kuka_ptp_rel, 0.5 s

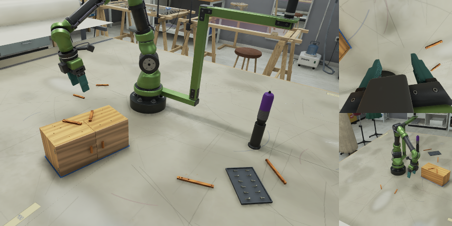R joints 54 10 23 119 -30 77 -36, 237 -173 897, -22 5 -98, -21 -98 -1, 70. Camera 879 607 1348, -75 -42 -51, -52 85 6

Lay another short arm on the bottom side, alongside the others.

PTP_REL {A1 -1.08, A2 -3.46, A3 -15.65, A4 4.38, A5 9.24, A6 -7.86, A7 12.24}
GRIP(81.5)
